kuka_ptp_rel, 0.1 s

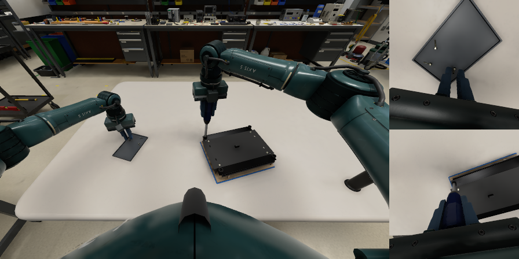R joints 91 15 -86 72 -91 94 48, 534 -50 957, 1 1 -100, 17 -99 -1, 29. L joints 71 42 -84 65 -100 79 -143, 559 323 789, 0 -1 -100, -25 97 -1, 12. Torso joints 359. Base. Head 0 45. Camera 109 0 1289, 71 0 -71, 0 -100 0

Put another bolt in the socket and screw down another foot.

R: GRIP(0.2)
L: PTP_REL {A1 -0.20, A2 0.19, A3 -0.06, A4 0.47, A5 -0.10, A6 -0.18, A7 0.30}
